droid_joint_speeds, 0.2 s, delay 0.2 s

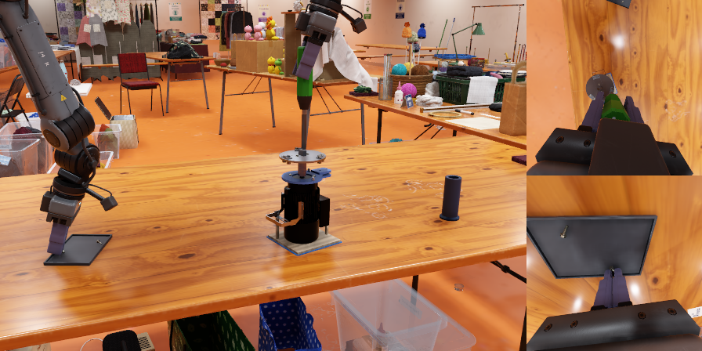R joints 26 43 -118 72 -23 -34 -123, 81 -412 780, -14 -28 -95, 90 -44 0, 5. L joints 71 42 -101 123 -62 -12 46, 285 88 1134, -16 -30 -94, -87 49 0, 37. Torso joints 720. Base. Camera 1160 -602 1236, -79 53 -29, 56 83 -1

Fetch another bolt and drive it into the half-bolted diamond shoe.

[0.01, 0.03, -0.05, 0.03, 0.18, 0.11, -0.12, 0.85, 0.00, 0.00, 0.00, 0.00, 0.00, 0.00, 0.00, 1.00, 0.000, 0.000, 0.000, 0.00]
